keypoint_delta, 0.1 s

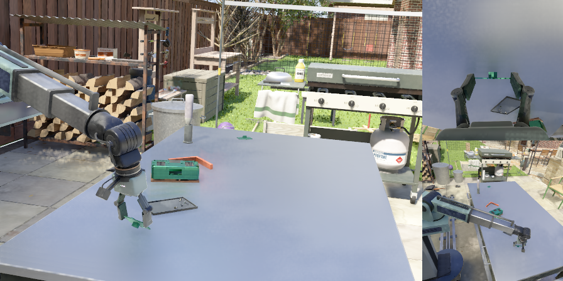R -172 509 1243, 12 98 17, -85 1 53, 71. Base. Camera 555, 1 23 97, 100 -5 0

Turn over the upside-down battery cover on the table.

R513492521470506461478506455
